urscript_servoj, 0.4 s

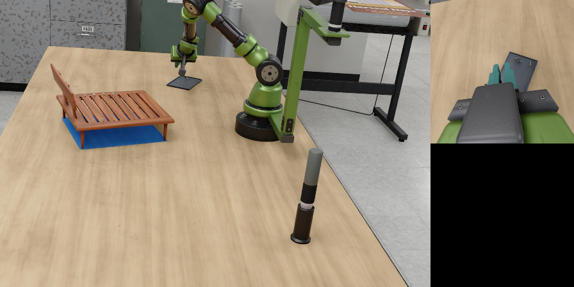R joints 6 49 -57 116 -17 -11 72, 248 -464 83, 7 -78 -62, -99 -10 1, 12. Camera 432 1802 748, -14 -90 -40, -99 11 10
servoj([0.1077, 0.8505, -0.9970, 2.0281, -0.3007, -0.1962, 1.2486])
rq_move(222)

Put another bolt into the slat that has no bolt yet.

servoj([0.1083, 0.8670, -0.9966, 2.0290, -0.2891, -0.2125, 1.2540])
rq_move(214)
